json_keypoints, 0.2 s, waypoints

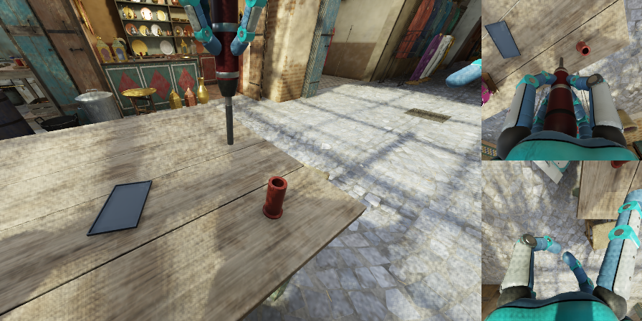R 367 -287 286, 0 0 -100, 100 -9 0, 8, tips 0 -11 111, 96 0 109, 0 11 111, -95 0 110. L 395 56 328, -1 0 -100, 80 -60 -1, 23, tips 0 18 122, 19 0 122, 0 -18 122, -16 0 123. Base. Head 7 37. Camera 163 11 330, 79 10 -60, 13 -99 0
{"right": {"points": [366.9, -287.7, 405.8, 353.2, -285.9, 285.8, 381.2, -288.4, 285.8], "thumb": [0.0, -10.6, 111.2], "index": [95.8, 0.0, 109.0], "middle": [0.0, 10.9, 111.0], "ring": [-94.9, 0.0, 109.8]}, "left": {"points": [395.5, 56.3, 448.0, 411.7, 43.5, 327.8, 377.6, 69.3, 328.1], "thumb": [0.0, 18.3, 122.0], "index": [19.2, 0.0, 122.4], "middle": [0.0, -17.8, 122.0], "ring": [-16.0, 0.0, 122.5]}, "base": [0.0, 0.0, 0.000], "head": [0.126, 0.640]}

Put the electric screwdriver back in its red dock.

{"right": {"points": [368.2, -305.8, 401.9, 354.3, -304.1, 281.9, 382.5, -306.6, 282.0], "thumb": [0.0, -10.4, 110.7], "index": [95.8, 0.0, 108.4], "middle": [0.0, 11.5, 111.6], "ring": [-96.5, 0.0, 108.8]}, "left": {"points": [403.9, 11.4, 416.1, 414.5, 2.6, 296.1, 392.4, 19.3, 296.1], "thumb": [1.0, -6.9, 105.6], "index": [-16.8, 4.0, 96.4], "middle": [6.0, 12.8, 100.8], "ring": [14.2, 5.0, 102.3]}, "head": [0.124, 0.640]}
